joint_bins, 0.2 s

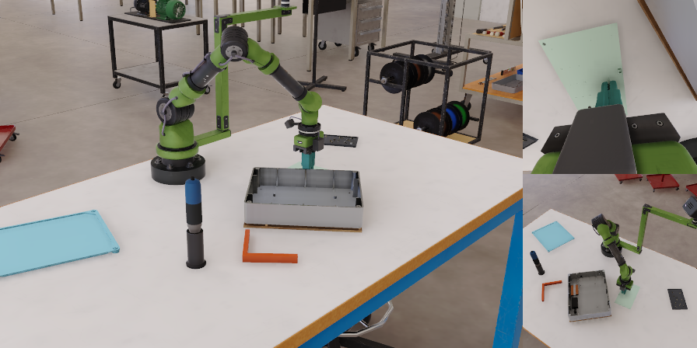R joints -8 41 45 109 -54 55 53, 297 275 21, 0 0 -100, 11 -99 0, 3. Camera 1523 -1155 803, -65 65 -39, 71 71 0

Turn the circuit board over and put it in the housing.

129 126 130 127 130 131 125 9
